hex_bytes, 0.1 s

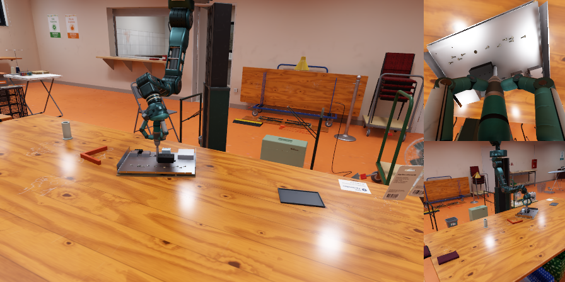R -214 381 1056, 1 100 0, -69 1 72, 24, tips 0 -20 136, 18 11 136, -17 10 136. Base. Camera 494, 2 34 94, 100 -5 0

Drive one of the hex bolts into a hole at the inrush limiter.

800800800800800800F068008008008008008008008007F4800800800
